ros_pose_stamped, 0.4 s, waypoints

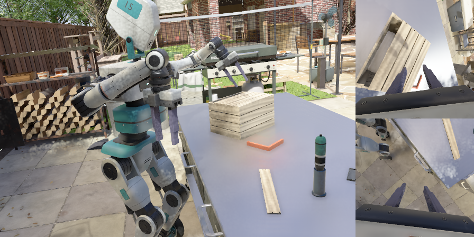R 496 -413 1037, -1 0 -100, 98 -17 -1, 62. L 433 439 1049, 48 16 -87, 82 27 50, 55. Base. Camera 1043 -1152 1380, -53 79 -29, 84 53 -11
right_pose: {position: {x: 0.4963, y: -0.4133, z: 1.0374}, orientation: {x: -0.766, y: -0.643, z: 0.002, w: 0.004}}
right_gripper: {position: 0.0617}
left_pose: {position: {x: 0.4331, y: 0.4390, z: 1.0489}, orientation: {x: 0.567, y: 0.782, z: 0.210, w: 0.152}}
left_gripper: {position: 0.0553}
base: {forward: 0.0000, left: 0.0000, turn_left: 0.000}

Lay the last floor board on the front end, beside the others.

right_pose: {position: {x: 0.4942, y: -0.4153, z: 1.0373}, orientation: {x: -0.766, y: -0.643, z: 0.001, w: 0.002}}
left_pose: {position: {x: 0.4351, y: 0.4368, z: 1.0489}, orientation: {x: 0.567, y: 0.782, z: 0.210, w: 0.151}}
base: {forward: 0.0000, left: 0.0000, turn_left: 0.248}
